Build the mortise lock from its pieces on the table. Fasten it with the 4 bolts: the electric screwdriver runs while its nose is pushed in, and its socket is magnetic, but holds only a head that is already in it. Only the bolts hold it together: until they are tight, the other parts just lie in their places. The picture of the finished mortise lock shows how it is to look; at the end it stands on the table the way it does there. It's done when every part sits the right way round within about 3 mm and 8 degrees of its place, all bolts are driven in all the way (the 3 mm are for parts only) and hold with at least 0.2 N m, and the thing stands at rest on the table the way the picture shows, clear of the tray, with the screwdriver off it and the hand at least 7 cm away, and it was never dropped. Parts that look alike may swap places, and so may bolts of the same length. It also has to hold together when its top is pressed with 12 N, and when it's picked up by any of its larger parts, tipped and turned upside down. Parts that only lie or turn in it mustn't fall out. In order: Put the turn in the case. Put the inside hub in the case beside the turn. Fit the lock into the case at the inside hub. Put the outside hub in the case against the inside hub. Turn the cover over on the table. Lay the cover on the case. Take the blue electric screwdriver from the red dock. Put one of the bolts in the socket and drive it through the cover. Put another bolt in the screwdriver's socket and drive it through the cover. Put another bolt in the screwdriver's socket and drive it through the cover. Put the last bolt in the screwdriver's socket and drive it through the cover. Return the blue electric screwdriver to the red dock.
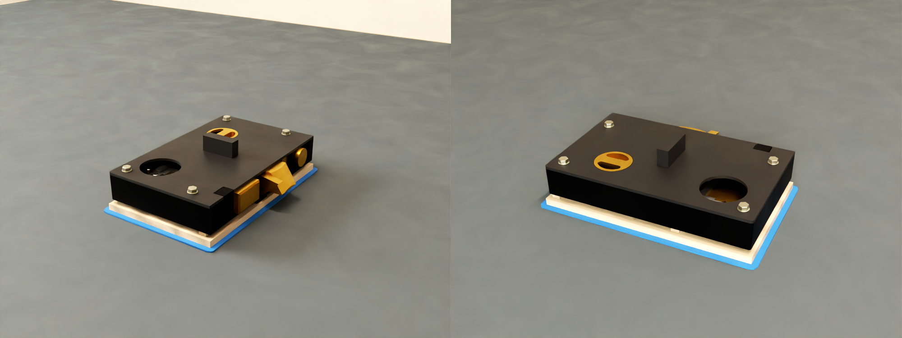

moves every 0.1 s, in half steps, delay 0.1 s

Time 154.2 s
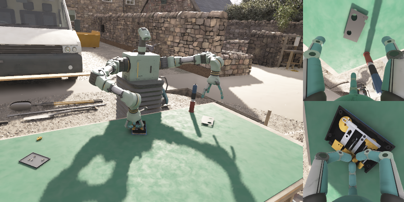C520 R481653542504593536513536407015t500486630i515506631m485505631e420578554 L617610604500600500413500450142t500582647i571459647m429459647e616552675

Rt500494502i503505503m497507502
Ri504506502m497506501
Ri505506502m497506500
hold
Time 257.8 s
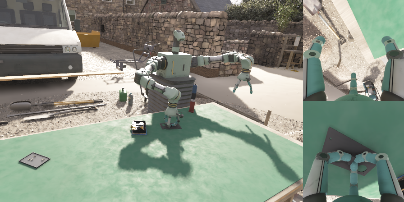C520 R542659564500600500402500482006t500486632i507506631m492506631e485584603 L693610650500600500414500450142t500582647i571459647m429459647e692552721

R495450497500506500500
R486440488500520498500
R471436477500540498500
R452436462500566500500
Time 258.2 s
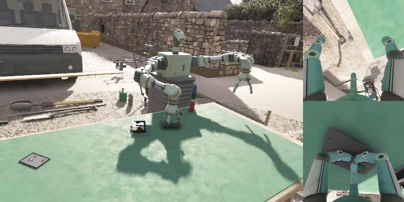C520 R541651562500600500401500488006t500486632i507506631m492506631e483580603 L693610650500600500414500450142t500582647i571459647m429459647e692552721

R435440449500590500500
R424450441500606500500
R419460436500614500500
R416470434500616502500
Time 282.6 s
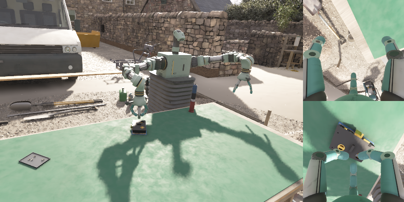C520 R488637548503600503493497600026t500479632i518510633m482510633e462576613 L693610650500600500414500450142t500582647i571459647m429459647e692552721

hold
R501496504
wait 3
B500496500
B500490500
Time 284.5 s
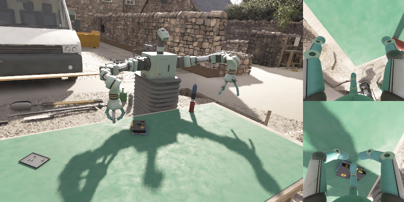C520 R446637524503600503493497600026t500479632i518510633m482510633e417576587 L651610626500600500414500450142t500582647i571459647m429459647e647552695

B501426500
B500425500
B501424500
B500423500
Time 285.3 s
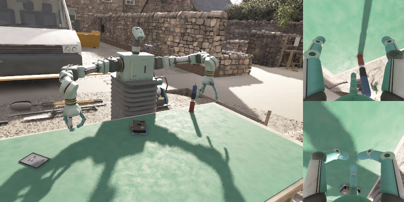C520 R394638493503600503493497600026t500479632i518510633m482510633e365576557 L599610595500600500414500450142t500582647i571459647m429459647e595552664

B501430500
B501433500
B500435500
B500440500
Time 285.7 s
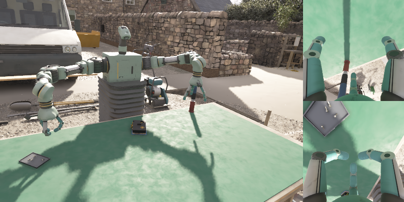C520 R371638479503600503493497600026t500479632i518510633m482510633e342576543 L576610581500600500414500450142t500582647i571459647m429459647e572552651

B500444500
B501449500
B500454500
B500461500
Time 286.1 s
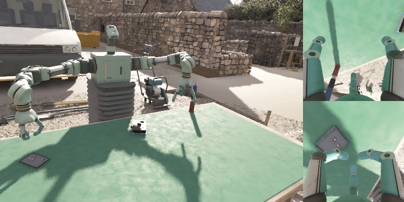C520 R352638468503600503493497600026t500479632i518510633m482510633e324576532 L557610570500600500414500450142t500582647i571459647m429459647e554552640

B500467500
B501473500
B500479500
B500485500
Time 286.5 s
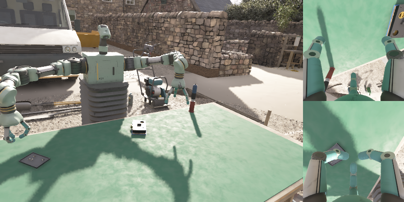C520 R341637462503600503493497600026t500479632i518510633m482510633e314576526 L546610564500600500414500450142t500582647i571459647m429459647e544552634

hold
hold
hold
hold
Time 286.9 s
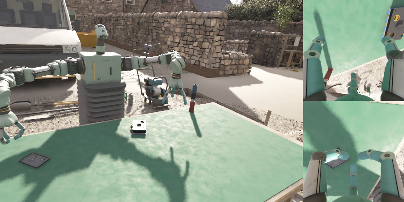C520 R338638460503600503493497600026t500479632i518510633m482510633e313576525 L543610562500600500414500450142t500582647i571459647m429459647e543552633

hold
hold
hold
hold
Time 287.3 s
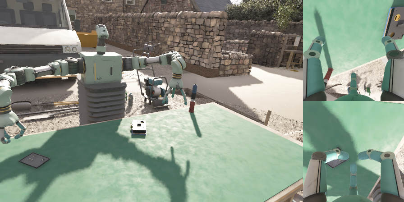C520 R339637460503600503493497600026t500479632i518510633m482510633e313576525 L543610563500600500414500450142t500582647i571459647m429459647e543552633

hold
hold
hold
hold
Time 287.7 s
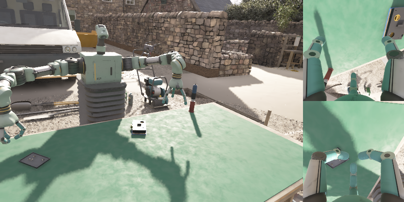C520 R339637460503600503493497600026t500479632i518510633m482510633e313576525 L543610563500600500414500450142t500582647i571459647m429459647e543552633

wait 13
L501496506t500494500i495503500m505503500
L506492511500498500500t500488500i489506500m511506500
L512484522500496500500t500489500i490506500m510506500
L526474540500492500500t500491500i491505500m509505500
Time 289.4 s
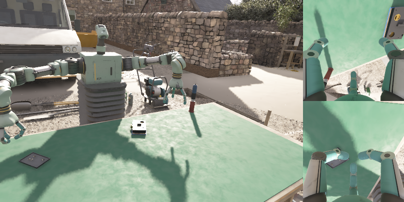C520 R339638460503600503493497600026t500479632i518510633m482510633e313576525 L544609564500600501414500449126t500571647i561465647m439465647e543551634

L537462558500490500500t500494500i490506500m510506500
L549452574500488500500t500495500i490506500m510506500
L554444583500486500500t500495500i491505500m509505500
L557446589500484500500t500493500i490506500m510506500
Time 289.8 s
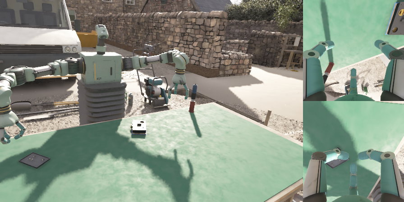C520 R339637460503600503493497600026t500479632i518510633m482510633e313576525 L552602575500600500418500443104t500564647i550471647m450471647e544548645

L560452592500482500500t500492500i490506500m510506500
L563462596500482500500t500492500i490506500m510506500
L565470598500482500500t500492500i490506500m510506500
L566476600500482500500t500491500i496502500m504502500
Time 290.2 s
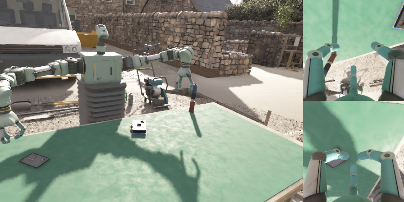C520 R339637460503600503493497600026t500479632i518510633m482510633e313576525 L562595591500600500424499435079t500554647i539478647m461478647e544547659

L566480602500482500500t500491500i495502500m505503500
L564482602502482500500t500489500i497502500
L566484602502480500500t500498499i494503499m506503499
L566486602502480500500t500490498i485509496m515508496
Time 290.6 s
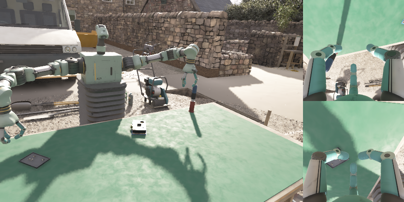C520 R339637460503600503493497600026t500479632i518510633m482510633e313576525 L573592608500600500432499427064t500543647i534480647m466481647e544549671

L568490601500480500500t500483495i477513491m523513491
L566494602500482498500t500498501i504498501m496498501
L564496600500482498500t500504502
L558498591502484500500
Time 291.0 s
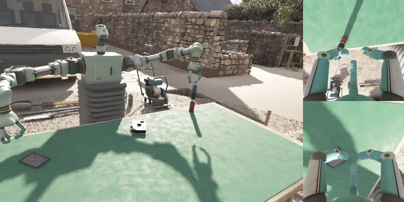C520 R339637460503600503493497600026t500479632i518510633m482510633e313576525 L585591626500600499441499419051t500537646i527484646m473484646e543551679

L549498576502486500500
L535496555502490500500
L521496537
L510496519
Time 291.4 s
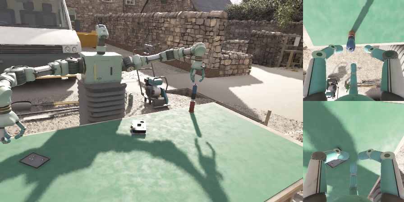C520 R339637460503600503493497600026t500479632i518510633m482510633e313576525 L592591637499600499447499415061t500539647i533481647m467481647e542552682

hold
hold
hold
hold
hold
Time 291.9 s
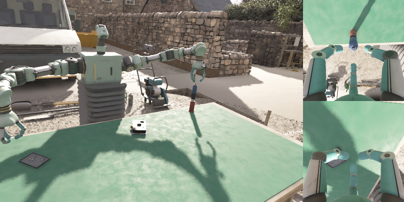C520 R339637460503600503493497600026t500479632i518510633m482510633e313576525 L593591638500600500447500415061t500539647i533481647m467481647e542552682

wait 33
L498502502
L500508500
L502522498
L503538495
L503556495
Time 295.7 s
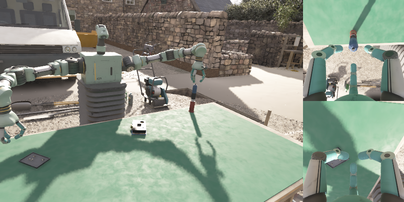C520 R339637460503600503493497600026t500479632i518510633m482510633e313576525 L593593637500600500447500415061t500539647i533481647m467481647e542554682

L502568498
L500574498
L498576500
L496570501
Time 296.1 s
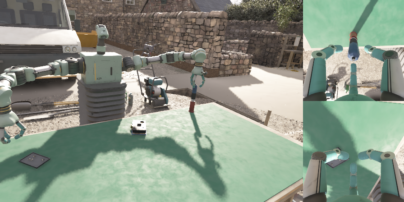C520 R339637460503600503493497600026t500479632i518510633m482510633e313576525 L594605636500600500447500415061t500539647i534481647m467481647e543560683

L498562502
L498546502
L498530502
L498516502
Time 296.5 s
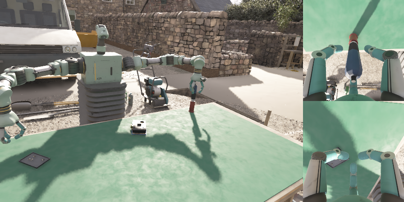C520 R339637460503600503493497600026t500479632i518510633m482510633e313576525 L594616636500600500447500415061t500539647i534481647m467481647e543564685

hold
hold
L498496502
hold
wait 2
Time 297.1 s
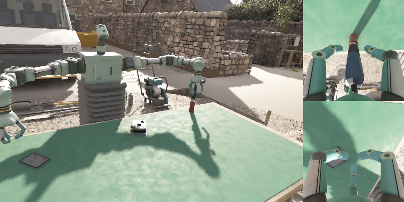C520 R339637460503600503493497600026t500479632i518510633m482510633e313576525 L594618636500600500447500415061t500539647i534481647m467481647e543564685

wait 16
L498502502
L498504502
L496508503
L496510503
L498512502500498498500
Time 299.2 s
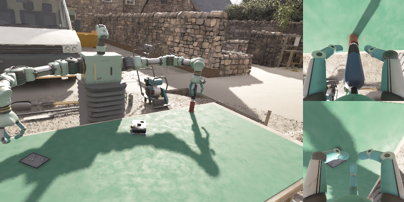C520 R339637460503600503493497600026t500479632i518510633m482510633e313576525 L594619636500600500447500415061t500539647i534481647m467481647e543565685

L498512502
L498510502
L499510504500500500500
L499510504
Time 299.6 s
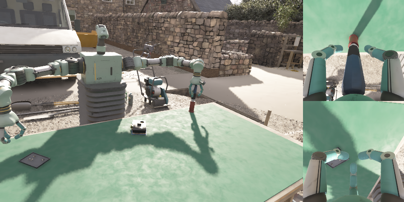C520 R339637460503600503493497600026t500479632i518510633m482510633e313576525 L594622637500600500447500415061t500539647i534481647m467481647e543566686

L500510502
L498512502
L498512502
L499512504t500498500i498501500m502501500
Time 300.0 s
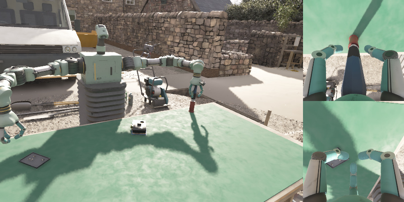C520 R339637460503600503493497600026t500479632i518510633m482510633e313576525 L594623636501600500447500415061t500539647i534481647m467481647e543566686

Lt500497499i497502499m503502499
L501514504t500487497i484509495m516509495
Lt500475491i470517486m530517486
Lt500468486i463522477m537522477
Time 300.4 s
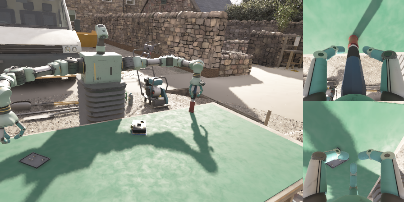C520 R339638460503600503493497600026t500479632i518510633m482510633e313576525 L593623636501600499447500415032t500525643i520489642m478487643e543566685

Lt500508503i510494504m492495503
Lt500516506i513492506m489494505
Lt500518506i515490506m488493505
Lt500507502i508495502m493496502
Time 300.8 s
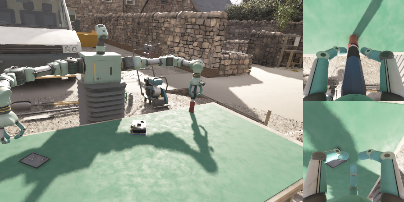C520 R339638460503600503493497600026t500479632i518510633m482510633e313576525 L593623636501600500447500415052t500535647i529483647m471483647e543566685

Lt500499500i500500499m500500499
Lt500496499i496503499m504502499
Lt500493499i494503499m506503499
Lt500494500i495503500m505503500
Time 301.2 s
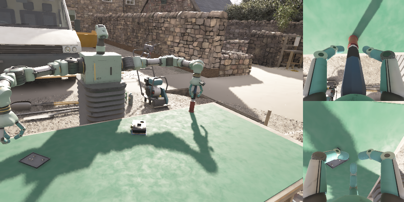C520 R338638460503600503493497600026t500479632i518510633m482510633e313576525 L593623636501600499447500415049t500532647i528484647m472484647e543566685

Lt500495500i495503500m505503500
Lt500499499i498501499m502501499
Lt500490496i487508495m513508495
Lt500481493i478513489m523513489
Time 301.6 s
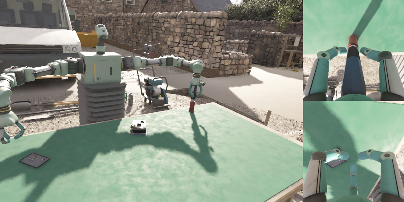C520 R338638460503600503493497600026t500479632i518510633m482510633e313576525 L593623636501600499447500415036t500526645i522487645m477487646e543566685

Lt500476489i471517483m530518482
Lt500475485i466519473m537521471
Lt500475485i465519473m537522471
L501512506
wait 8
Li466518473
hold
hold
L501510504
L501506504
L499500504
L499492506
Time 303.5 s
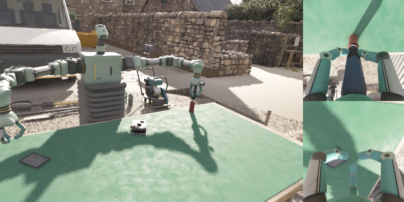C520 R339637460503600503493497600026t500479632i518510633m482510633e313576525 L594623636501600500447500415026t500519643i518490644m480488645e543566685

L499482504
L499472504m536521471
L498454502i466517474
L498436502m537520471
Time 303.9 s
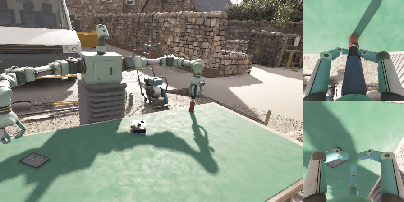C520 R339637460503600503493497600026t500479632i518510633m482510633e313576525 L594621637500600500447500415026t500519643i518490644m479489645e543565686

L498422500m538519471
L498414500i467518474
L498412500
L498412502
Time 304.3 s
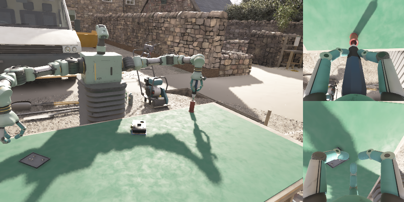C520 R339637460503600503493497600026t500479632i518510633m482510633e313576525 L594608637500600500447500415026t500519643i518489644m479489645e543561684

L496414501
L496420501
L496436501
L498454500
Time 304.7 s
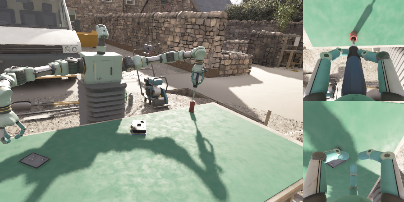C520 R339637461503600503493497600026t500479632i518510633m482510633e313576525 L594594637500600499447500415026t500519643i518489644m479489645e543554681

L498472500
Li467519474m538519471
hold
L496496503
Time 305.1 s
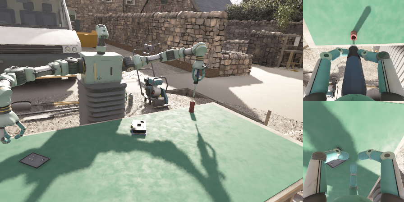C520 R339637460503600503493497600026t500479632i518510633m482510633e313576525 L594590636500600500447500415026t500519643i518490644m479489645e543552680

Li466518473
hold
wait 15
Lm538519470
Li466517473
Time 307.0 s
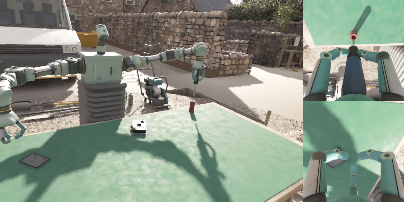C520 R339637461503600503493497600026t500479632i518510633m482510633e313576525 L594591637500600500447500415026t500519643i518490644m480488645e542552680

hold
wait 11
Li465517473
hold
hold
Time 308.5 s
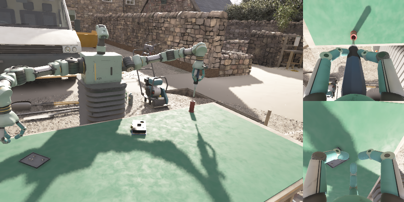C520 R339637461503600503493497600026t500479632i518510633m482510633e313576525 L594591637500600500447500415026t500519643i518489644m480488645e543552680

hold
Rt500498500i502501500m498501500
R506496499500496500500t500489500i509505500m491505500
R515492495498490500500t500486505i516509509m484509509
R536488485498476500500t500480513i518510512m482510512
R556486475496462501500t500473513i522513511m478513511
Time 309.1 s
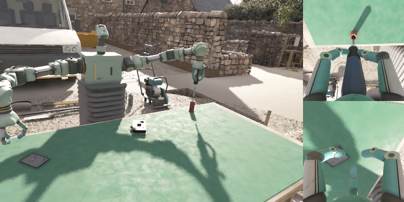C520 R341637460503600502488498599058t500464639i532518641m468518641e315576524 L594591637500600500447500415026t500519643i518489644m480488645e543552680

R581488464496446501500t500480508i518511506m482511506
R596494458496436503500
R598504457496436503500
R588510459496442503500t500497499i502501500m498501500
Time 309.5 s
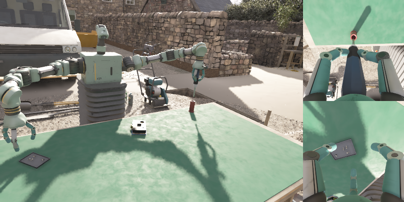C520 R357636453501600501455499589098t500444647i550529647m450529647e329575517 L594591636500600500447500415026t500519643i518489644m480488645e543552680

R565512469496456501500t500498500
R543510482498470500500
R521506492498484500500
Lm538519470
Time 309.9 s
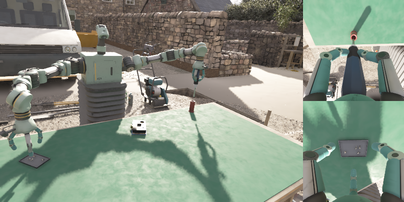C520 R367638448500600500436500577100t500442647i550529647m450529647e339576513 L594591637500600500447500415026t500519643i518489644m480488645e542552681

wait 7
Li466518473
hold
hold
hold
hold
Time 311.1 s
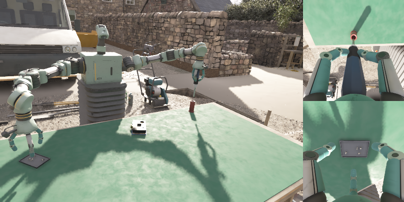C520 R367638448500600500436500577100t500442647i550529647m450529647e340576513 L594591637500600500447500415026t500519643i518490644m480488645e542552681

hold
hold
hold
hold
hold
hold
Lt500476486
hold
hold
Li465517473
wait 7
Lm538518470
hold
hold
Lm538519470
